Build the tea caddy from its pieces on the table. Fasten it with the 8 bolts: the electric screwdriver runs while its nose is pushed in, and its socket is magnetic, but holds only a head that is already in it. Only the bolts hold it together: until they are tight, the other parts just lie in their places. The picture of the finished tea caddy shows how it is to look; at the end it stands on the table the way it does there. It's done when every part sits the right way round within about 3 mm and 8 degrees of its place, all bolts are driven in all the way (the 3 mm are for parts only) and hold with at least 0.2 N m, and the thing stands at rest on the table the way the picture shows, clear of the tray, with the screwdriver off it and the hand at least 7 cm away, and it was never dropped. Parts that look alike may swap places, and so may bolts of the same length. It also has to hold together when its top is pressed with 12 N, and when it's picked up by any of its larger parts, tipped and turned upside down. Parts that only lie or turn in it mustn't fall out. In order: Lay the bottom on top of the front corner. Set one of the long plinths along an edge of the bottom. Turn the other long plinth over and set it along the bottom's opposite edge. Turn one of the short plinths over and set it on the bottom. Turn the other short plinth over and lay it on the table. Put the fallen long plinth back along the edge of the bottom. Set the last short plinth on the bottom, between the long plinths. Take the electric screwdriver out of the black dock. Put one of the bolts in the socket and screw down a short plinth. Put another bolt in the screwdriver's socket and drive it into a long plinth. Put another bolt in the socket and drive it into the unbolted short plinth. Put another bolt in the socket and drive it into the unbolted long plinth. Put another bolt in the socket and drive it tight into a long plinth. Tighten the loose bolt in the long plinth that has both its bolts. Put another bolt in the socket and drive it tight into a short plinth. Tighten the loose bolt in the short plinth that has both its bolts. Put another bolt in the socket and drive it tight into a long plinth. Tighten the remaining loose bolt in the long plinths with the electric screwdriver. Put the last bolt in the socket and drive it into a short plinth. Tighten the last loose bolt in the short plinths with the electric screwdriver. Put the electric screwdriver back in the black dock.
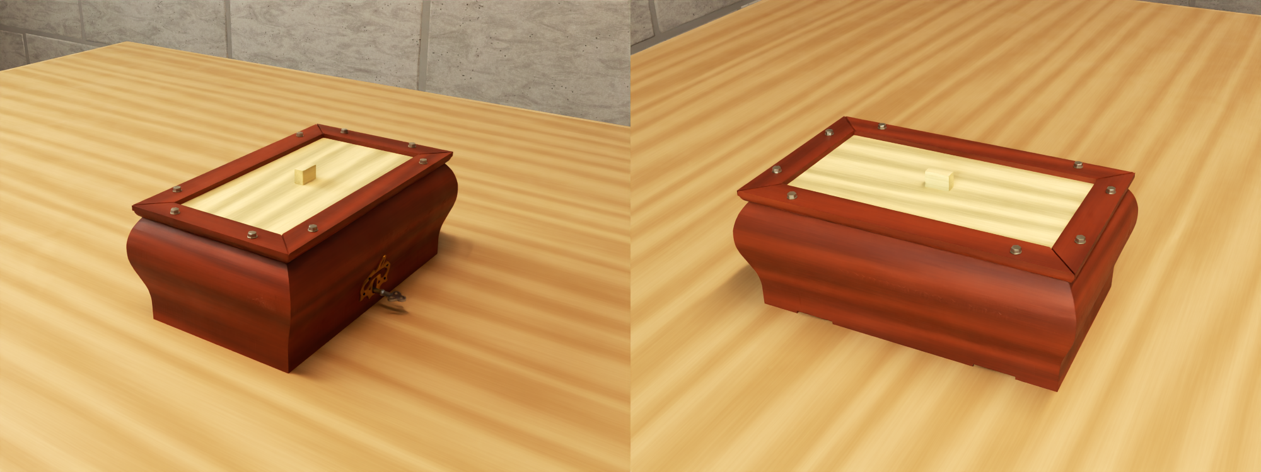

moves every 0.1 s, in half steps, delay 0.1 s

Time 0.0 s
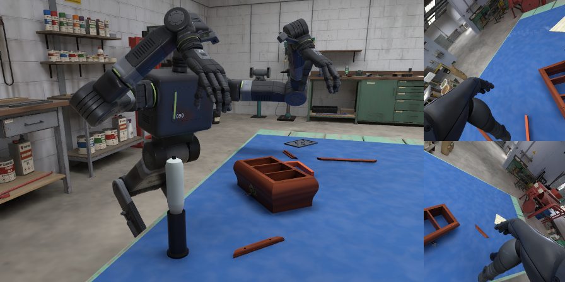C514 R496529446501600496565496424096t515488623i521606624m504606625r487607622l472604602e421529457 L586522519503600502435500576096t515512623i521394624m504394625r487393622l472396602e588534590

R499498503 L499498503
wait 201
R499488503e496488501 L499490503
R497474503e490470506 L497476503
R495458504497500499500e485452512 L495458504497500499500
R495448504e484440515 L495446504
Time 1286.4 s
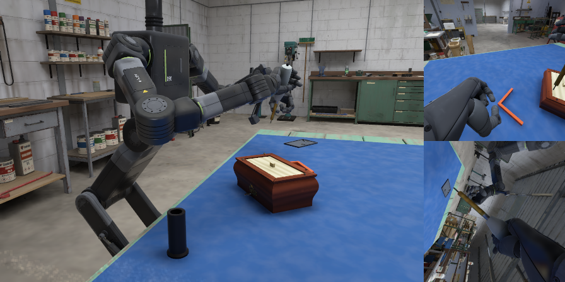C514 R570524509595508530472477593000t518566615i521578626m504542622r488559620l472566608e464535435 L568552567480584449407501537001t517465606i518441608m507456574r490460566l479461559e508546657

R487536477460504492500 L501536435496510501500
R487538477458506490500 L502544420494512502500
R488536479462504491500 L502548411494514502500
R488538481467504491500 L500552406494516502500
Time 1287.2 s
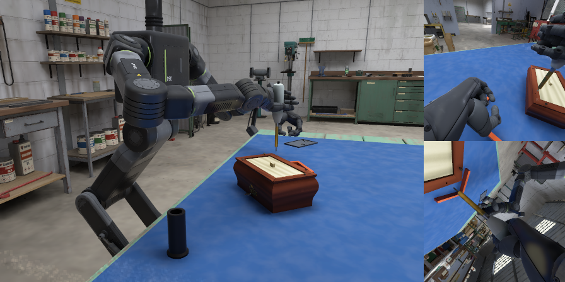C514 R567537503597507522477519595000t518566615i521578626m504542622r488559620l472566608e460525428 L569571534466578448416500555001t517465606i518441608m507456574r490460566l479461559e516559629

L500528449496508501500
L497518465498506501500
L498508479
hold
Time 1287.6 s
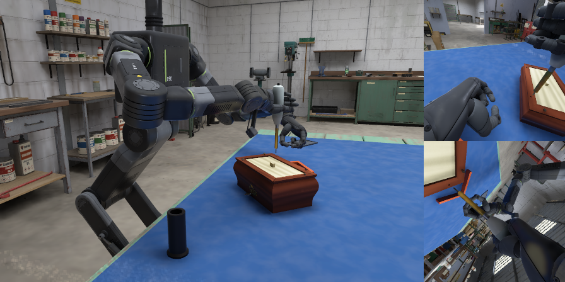C514 R567538503597507522477519595000t518566615i521578626m504542622r488559620l472566608e460525428 L569577524462577448420501559001t517465606i518441608m507456574r490460566l479461559e518561622

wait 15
Rt502519488
hold
hold
Rt502521486
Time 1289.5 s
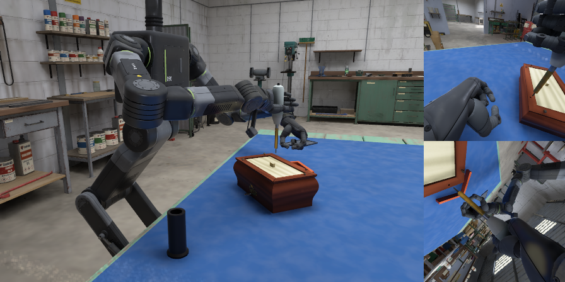C514 R567538503597508522477519595000t518565616i521578626m504542622r488559620l472566608e460525428 L569577524463577448419501559001t517465606i518441608m507456574r490460566l479461559e518561622

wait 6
Rl501500500
hold
hold
hold
hold
hold
Rm501493496
Rl499500500
hold
hold
hold
hold
Rl501500500
hold
hold
hold
Rm501493497
hold
hold
hold
R497500499
R497502499m501492495
R499502498l499500500
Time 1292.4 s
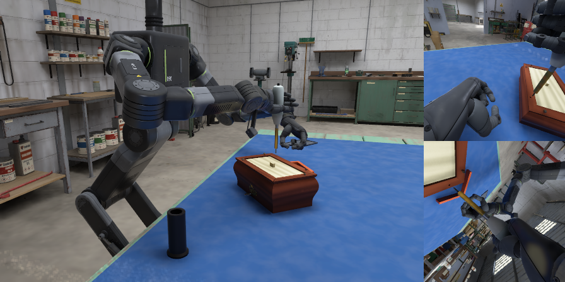C514 R566539503597508522477519595000t518565616i521578626m504543622r488559620l472566608e460526428 L569577524463577448419501559001t517465606i518441608m507456574r490460566l479461559e518561622

R500500500m501492496
R500502500m501493497
R498502501
R497502499l501500500
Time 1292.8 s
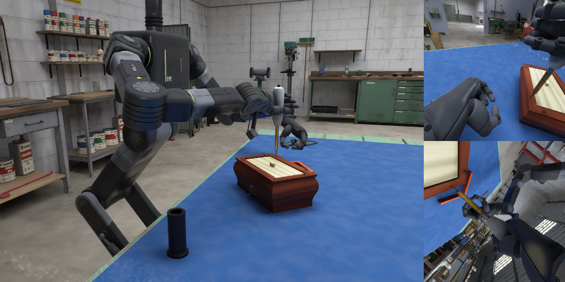C514 R567539502597508522477519595000t518565616i521578626m504543622r488559620l471566608e460527429 L569577524463577448419501559001t517465606i518441608m507456574r490460566l479461559e518561622

R498502501m501492495
R498504501
R498502501
R498500501m501493497
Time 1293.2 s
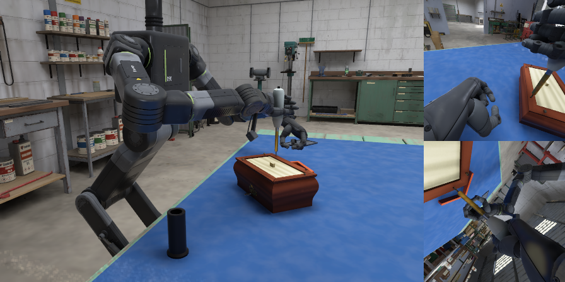C514 R567541502597508522477519595000t518565616i521578626m505542621r488559620l472566608e459528429 L569577524463577448419501559001t517465606i518441608m507456574r490460566l479461559e518561622

R498498501
hold
Rm501492495
hold
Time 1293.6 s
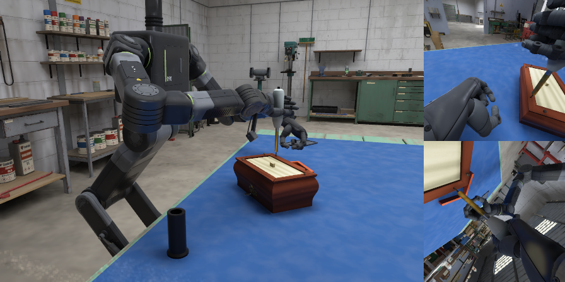C514 R567541502597508522477519595000t518565616i521578626m504543622r488559620l472566608e459528429 L569577524463577448419501559001t517465606i518441608m507456574r490460566l479461559e518561622

hold
R497498499m501493497
hold
hold
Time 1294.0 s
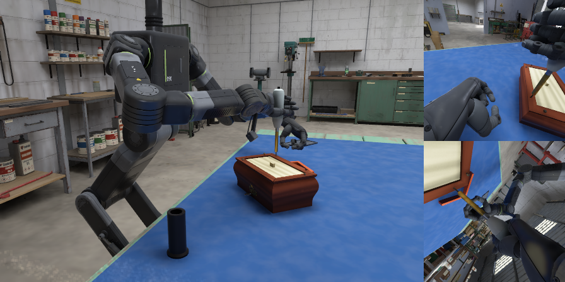C514 R567541502597508522477519595000t518565616i521578626m504543622r488559620l472566608e459528429 L569577524463577448419501559001t517465606i518441608m507456574r490460566l479461559e518561622

R501496502
Rm502492495
R499496503
hold
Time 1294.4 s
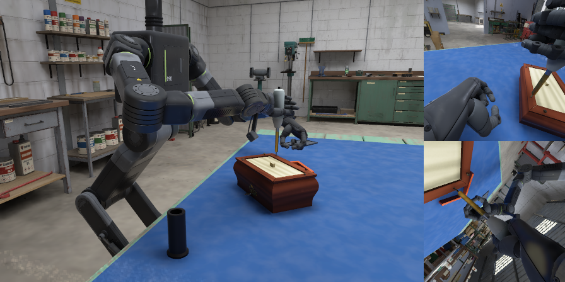C514 R567541502597508522477519595000t518565616i521578626m504542621r488559620l472566608e460528429 L569577524463577448419501559001t517465606i518441608m507456574r490460566l479461559e518561622

R496498501
Rm501493497
L498498501
hold
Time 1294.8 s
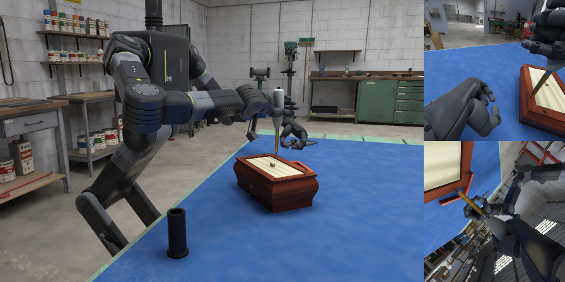C514 R567541502597508522477519595000t518565616i521578626m505543622r488559620l472566608e459528429 L569577524463577448419501559001t517465606i518441608m507456574r490460566l479461559e518561622

hold
hold
hold
Re501494497
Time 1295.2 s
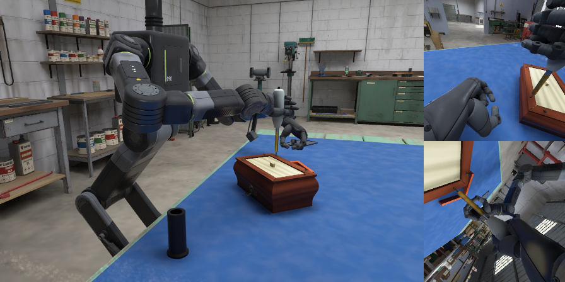C514 R567541502597508522477519595000t518565616i521578626m505543622r488559620l472566608e459528429 L569577524463577448419501559001t517465606i518441608m507456574r490460566l479461559e518561622

hold
hold
hold
hold
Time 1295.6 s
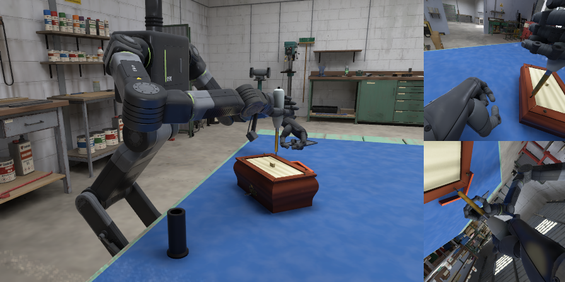C514 R567541502597508522477519595000t518565616i521578626m505543622r488559620l472566608e460527429 L569577524463577448419501559001t517465606i518441608m507456574r490460566l479461559e518561622

hold
R498496501t502520486
hold
hold
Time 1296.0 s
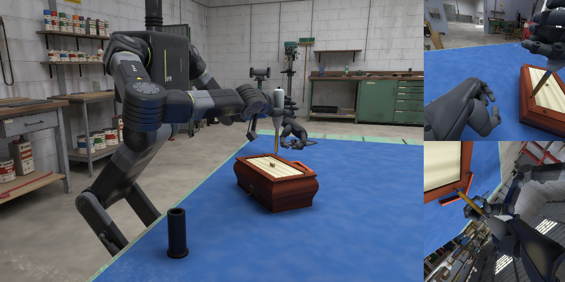C514 R567541502597508522477519595000t518567615i521578626m505543622r488559620l472566608e460527429 L569577524463577448419501559001t517465606i518441608m507456574r490460566l479461559e518561622

hold
Rt502518488
hold
hold
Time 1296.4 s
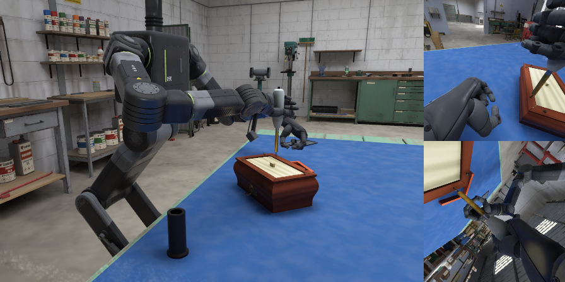C514 R567541502597508522477519595000t519567615i521578626m505543622r488559620l472566608e460527429 L569577524463577448419501559001t517465606i518441608m507456574r490460566l479461559e518561622

hold
hold
Rt501519487
hold
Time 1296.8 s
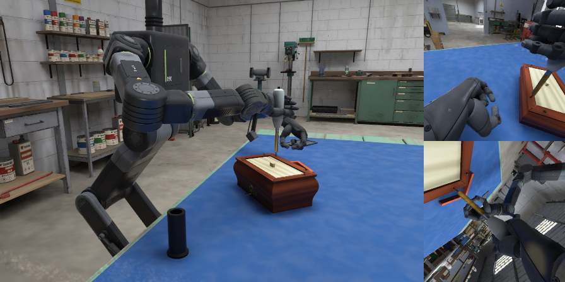C514 R567541502597508522477519595000t519566615i521578626m505543622r488559620l472566608e460527429 L569577524463577448419501559001t517465606i518441608m507456574r490460566l479461559e518561622

hold
Rm501492495
hold
hold
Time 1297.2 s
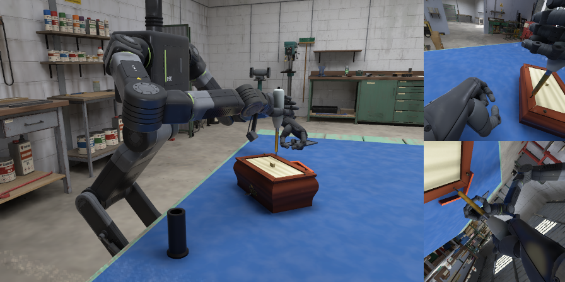C514 R567541502597508522477519595000t518567615i521578626m504542621r488559620l472566608e460527429 L569577524463577448419501559001t517465606i518441608m507456574r490460566l479461559e518561622

Rm501492496
hold
hold
hold
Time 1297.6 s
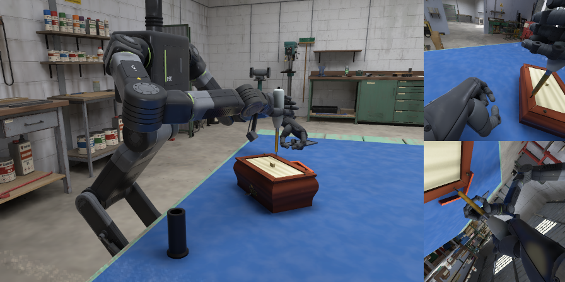C514 R567541502597508522477519595000t518567615i521578626m505542622r488559620l472566608e460527429 L569577524463577448419501559001t517465606i518441608m507456574r490460566l479461559e518561622

hold
hold
hold
hold
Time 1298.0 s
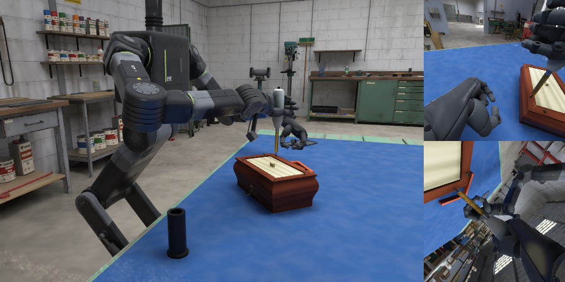C514 R567541502597508522477519595000t518567615i521578626m505542622r488559620l472566608e460527429 L569577524463577448419501559001t517465606i518441608m507456574r490460566l479461559e518561622

hold
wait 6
Rt501518488
hold
hold
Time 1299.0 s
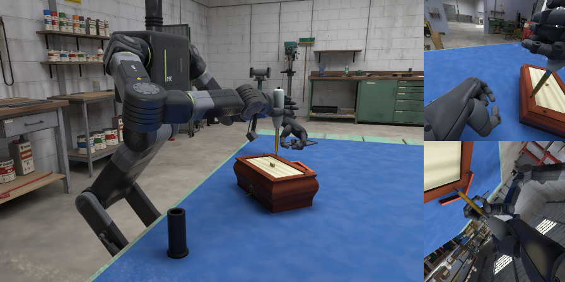C514 R567541502597508522477519595000t518567615i521578626m505542622r488559620l472566608e460527429 L569577524463577448419501559001t517465606i518441608m507456574r490460566l479461559e518561622

hold
hold
hold
hold
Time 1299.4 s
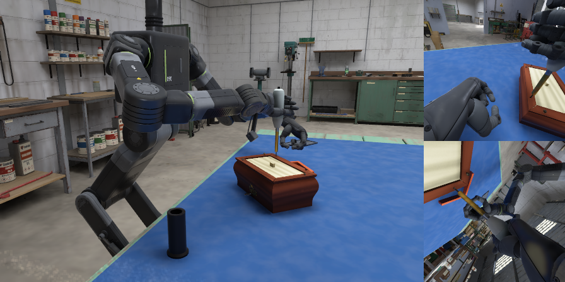C514 R567541502597508522477519595000t518566615i521578626m505542622r488559620l472566608e460527429 L569577524463577448419501559001t517465606i518441608m507456574r490460566l479461559e518561622

hold
R498494501
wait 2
R501496502m501493496
R501498502
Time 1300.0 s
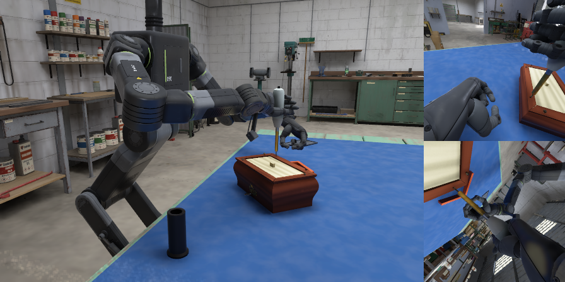C514 R567540502597508522477519595000t518566615i521578626m505542622r488559620l472566608e460527429 L569577524463577448419501559001t517465606i518441608m507456574r490460566l479461559e518561622

hold
R498500501m501493496
hold
hold
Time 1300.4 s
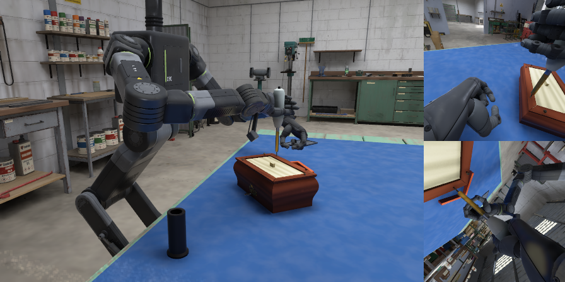C514 R567541502597508522477519595000t518566615i521578626m505542621r488559620l472566608e460527429 L569577524463577448419501559001t517465606i518441608m507456574r490460566l479461559e518561622

R496498501m501493497
hold
R497500499
hold
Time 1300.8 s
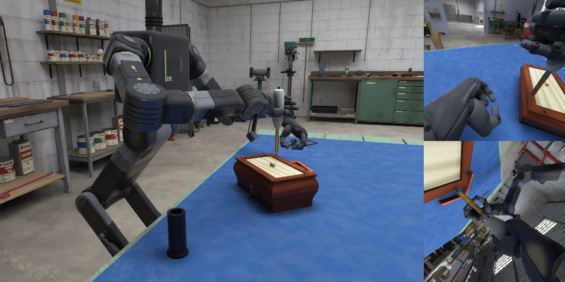C514 R567541502597508522477519595000t518566615i521578626m504542622r488559620l472566608e460528429 L569577524463577448419501559001t517465606i518441608m507456574r490460566l479461559e518561622

R499498498
R500498500
R501498502
hold
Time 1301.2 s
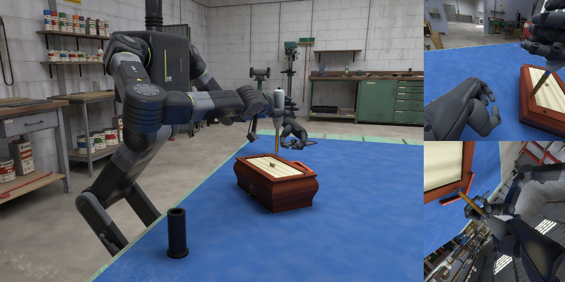C514 R567541502597508522477519595000t518566615i521578626m504542622r488559620l472566608e460528429 L569577524463577448419501559001t517465606i518441608m507456574r490460566l479461559e518561622

R499498503
hold
R497498503
R496498501
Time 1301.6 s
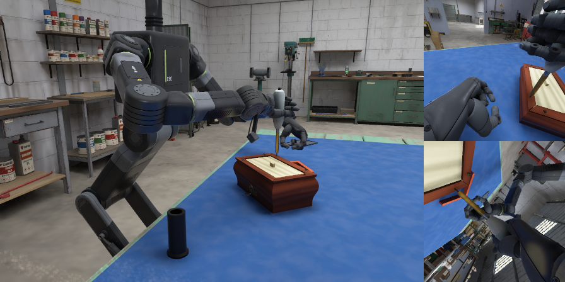C514 R567542502597508522477519595000t518566615i521578626m504542622r488559620l472566608e460528429 L569577524463577448419501559001t517465606i518441608m507456574r490460566l479461559e518561622

R496498500
Rm501492495
R498498501
R500498500m501492496
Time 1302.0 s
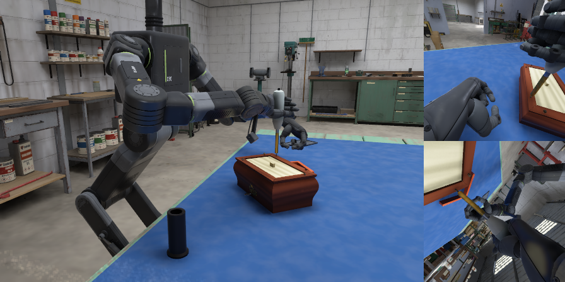C514 R567542502597508522477519595000t518566615i521578626m505542621r488559620l472566608e460528429 L569577524463577448419501559001t517465606i518441608m507456574r490460566l479461559e518561622

hold
hold
hold
hold
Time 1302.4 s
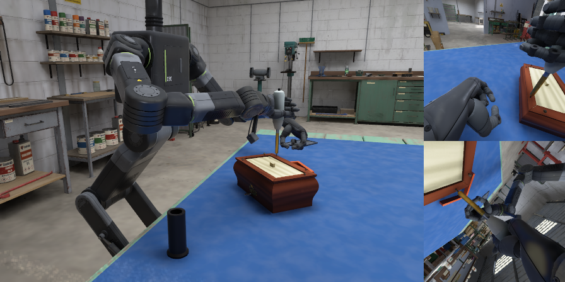C514 R567542502597508522477519595000t518566615i521578626m505542622r488559620l472566608e460529429 L569577524463577448419501559001t517465606i518441608m507456574r490460566l479461559e518561622

hold
Re504486494
hold
hold
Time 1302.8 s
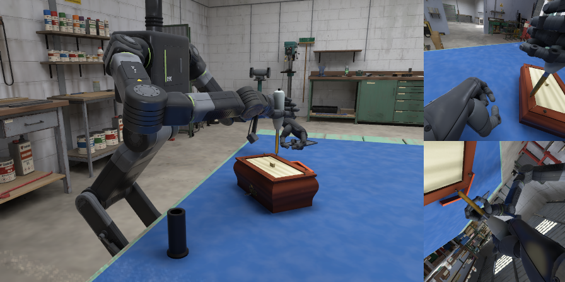C514 R567542502597508522477519595000t518566615i521578626m505543622r488559620l472566608e460527429 L569577524463577448419501559001t517465606i518441608m507456574r490460566l479461559e518561622

hold
hold
hold
hold
R498498501
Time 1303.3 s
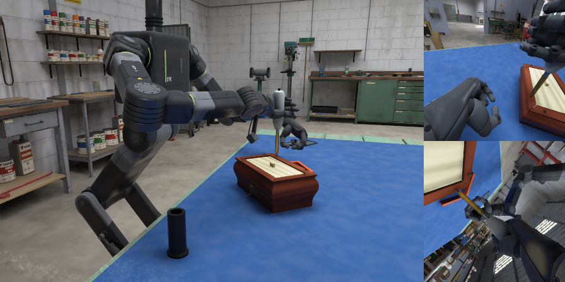C514 R567542502597508522477519595000t518566615i521578626m505542622r488559620l472566608e460527429 L569577524463577448419501559001t517465606i518441608m507456574r490460566l479461559e518561622

hold
hold
Rm501492495
hold
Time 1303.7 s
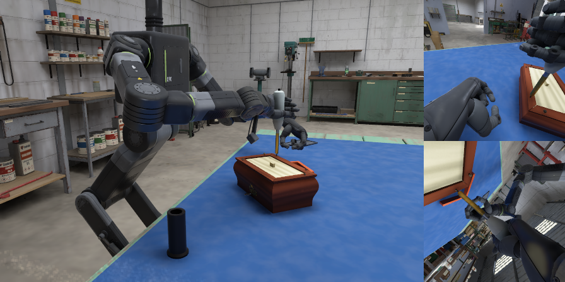C514 R567542502597508522477519595000t518566615i521578626m504542622r488559620l472566608e460527429 L569577524463577448419501559001t517465606i518441608m507456574r490460566l479461559e518561622

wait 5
Rm501493497
hold
hold
hold
Rm501492495
hold
hold
hold
Rm501493497
hold
hold
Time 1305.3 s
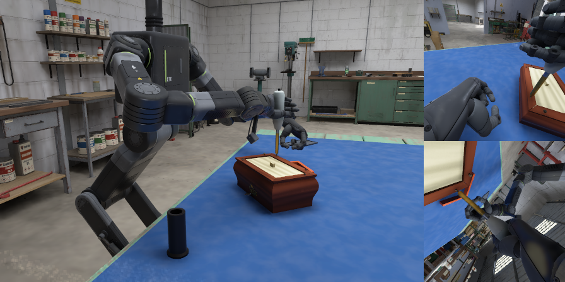C514 R567542502597508522477519595000t518566615i521578626m504542622r488559620l472566608e460527429 L569577524463577448419501559001t517465606i518441608m507456574r490460566l479461559e518561622

hold
Rm501492495
hold
hold
Rm501493497
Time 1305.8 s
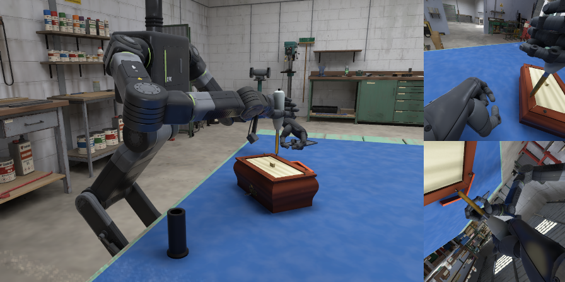C514 R567542502597508522477519595000t518566615i521578626m505542621r488559620l472566608e460527429 L569577524463577448419501559001t517465606i518441608m507456574r490460566l479461559e518561622

hold
hold
Rm501492495
hold
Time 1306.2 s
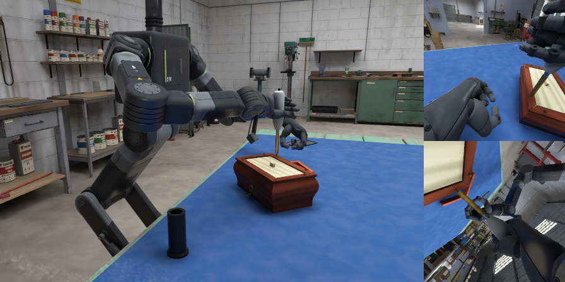C514 R567542502597508522477519595000t518566615i521578626m504542622r488559620l472566608e460527429 L569577524463577448419501559001t517465606i518441608m507456574r490460566l479461559e518561622

hold
R496498501m501493497
R496500501
R496502501
hold
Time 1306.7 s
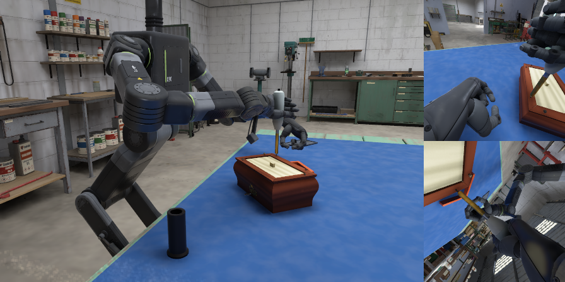C514 R567542502597508522477519595000t518566615i521578626m504542622r488559620l472566608e460528429 L569577524463577448419501559001t517465606i518441608m507456574r490460566l479461559e518561622

R498500501m501492495
hold
R497500499
hold
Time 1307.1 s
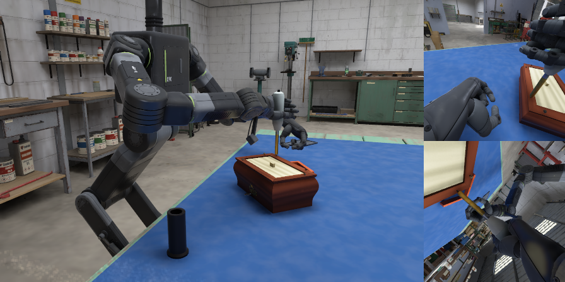C514 R567543502597507522477519595000t518566615i521578626m505542621r488559620l472566608e460528429 L569577524463577448419501559001t517465606i518441608m507456574r490460566l479461559e518561622

Rm501493497
hold
R501498502
hold
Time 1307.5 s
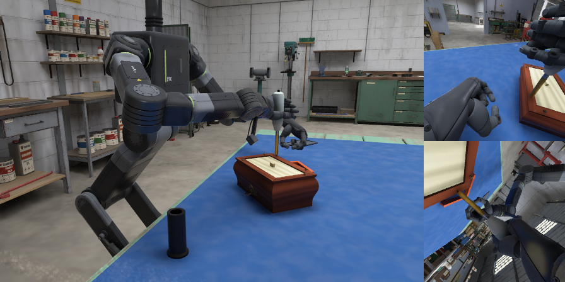C514 R567543502597508522477519595000t518566615i521578626m504542622r488559620l472566608e460528429 L569577524463577448419501559001t517465606i518441608m507456574r490460566l479461559e518561622

R499498503m502492495
R495496504
R494496502
hold
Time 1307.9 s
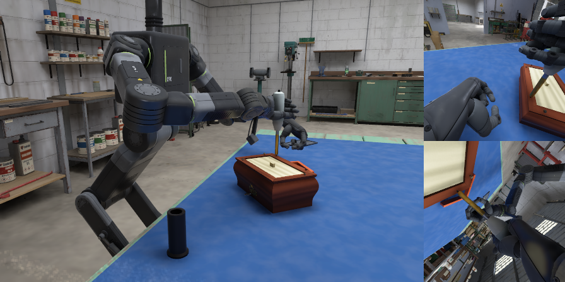C514 R567543503597508522477519595000t518566615i521578626m504542621r488559620l472566608e460528429 L569577524463577448419501559001t517465606i518441608m507456574r490460566l479461559e518561622

R496498500
R496498500
R497498499
R499498498
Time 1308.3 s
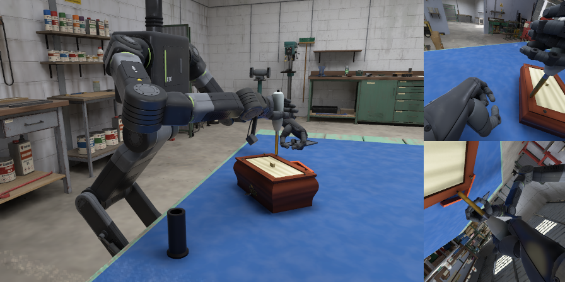C514 R567543502597507522477519595000t518566615i521578626m504542621r488559620l472566608e459528429 L569577524463577448419501559001t517465606i518441608m507456574r490460566l479461559e518561622

hold
R502496499m501493497
R501496502l499500500
R500496504
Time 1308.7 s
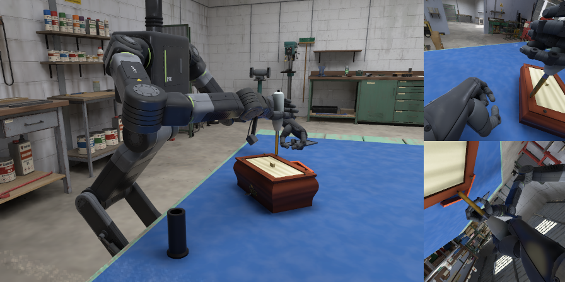C514 R567543502597508522477519595000t518566615i521578626m504542622r488559620l472566608e460528429 L569577524463577448419501559001t517465606i518441608m507456574r490460566l479461559e518561622

R497496503
R496496501
Rl501499500
hold
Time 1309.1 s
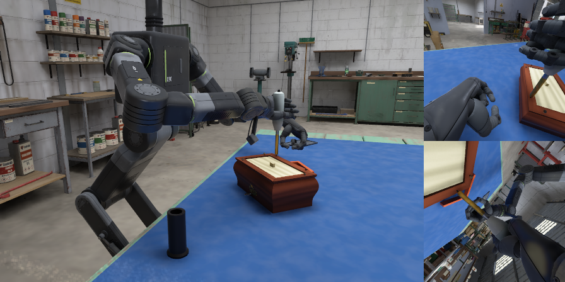C514 R567543502597508522477519595000t518566615i521578626m505543622r488559620l471566608e460528429 L569577524463577448419501559001t517465606i518441608m507456574r490460566l479461559e518561622

hold
R497498499
hold
hold
Re507478495
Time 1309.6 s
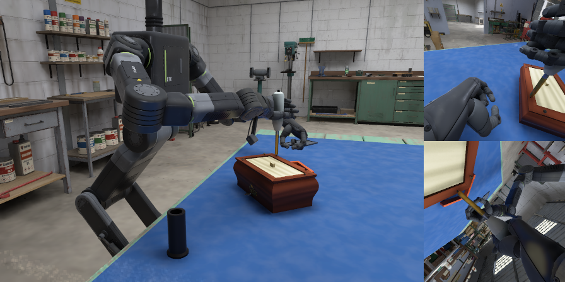C514 R567543502597507522477519595000t518566615i521578626m505543622r488559620l472566608e460528429 L569577524463577448419501559001t517465606i518441608m507456574r490460566l479461559e518561622

hold
hold
hold
hold
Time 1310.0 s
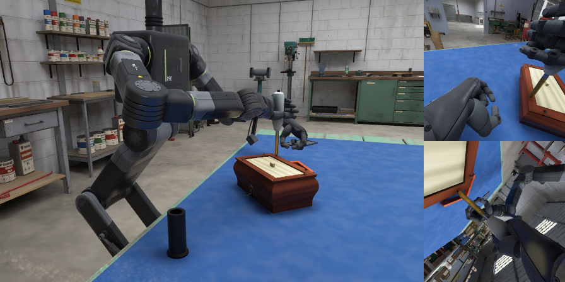C514 R567543502597508522477519595000t518566615i521578626m505543622r488559620l472566608e460526428 L569577524463577448419501559001t517465606i518441608m507456574r490460566l479461559e518561622

hold
hold
hold
hold
hold
Rl501500500
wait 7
Rm501492495
Rl499500500
hold
hold
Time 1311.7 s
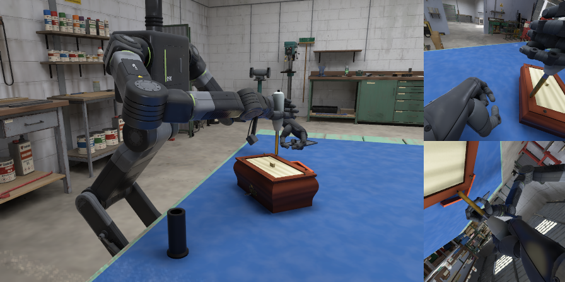C514 R567543502597508522477519595000t518566615i521578626m504542621r488559620l471566608e460526428 L569577524463577448419501559001t517465606i518441608m507456574r490460566l479461559e518561622

hold
Rl501500500
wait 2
Rm501493497
hold
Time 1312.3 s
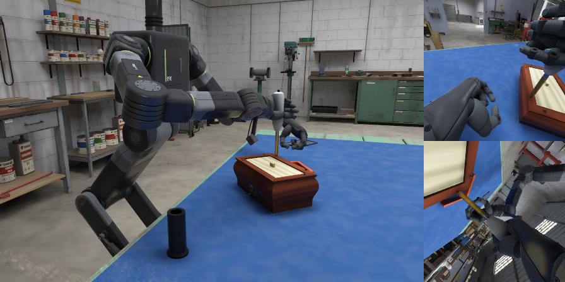C514 R567543502597508522477519595000t518566615i521578626m504542621r488559620l472566608e460526428 L569577524463577448419501559001t517465606i518441608m507456574r490460566l479461559e518561622

hold
hold
hold
hold
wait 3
